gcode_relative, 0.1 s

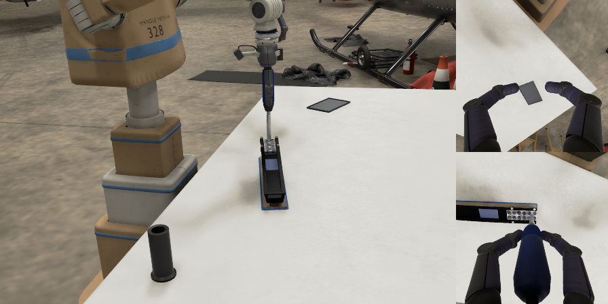R 457 -152 181, 0 1 -100, -25 97 1, 25, tips 0 -21 145, 0 20 146. L 392 258 261, 0 -1 -100, -67 74 0, 40, tips 0 28 130, 0 -28 131. Base. Camera 750 -1452 558, -28 89 -37, 96 28 -6

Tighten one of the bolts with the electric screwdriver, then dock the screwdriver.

T1 G91 G1 X1.0 Y0.1 Z-1.0 A0.0 B0.0 C0.0 S10.3
T2 G91 G1 X0.0 Y0.0 Z0.0 A0.0 B0.0 C0.0 S39.8
